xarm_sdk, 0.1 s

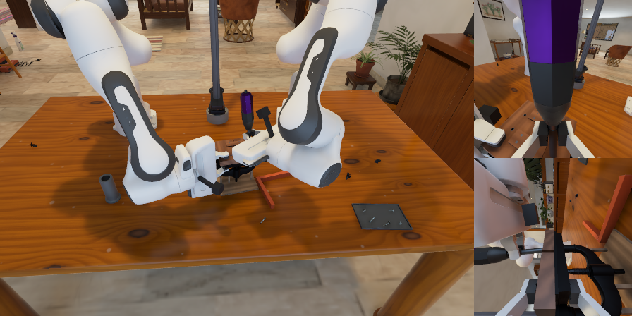R 473 18 133, -40 92 0, 0 0 -100, 34. L 439 96 205, -82 -56 -14, -57 82 6, 11. Camera 1118 3 669, -78 6 -63, 7 100 1
right.set_servo_cartesian([473.0, 17.5, 132.7, -90.0, 0.2, 23.7])
right.set_gripper_position(358)
left.set_servo_cartesian([439.3, 96.5, 205.4, 155.3, -81.4, -120.7])
left.set_gripper_position(114)

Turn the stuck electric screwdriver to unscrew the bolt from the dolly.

right.set_servo_cartesian([472.3, 18.2, 132.7, -90.0, 0.2, 23.6])
right.set_gripper_position(12)
left.set_servo_cartesian([439.1, 93.6, 206.2, 160.6, -82.2, -116.4])
left.set_gripper_position(0)
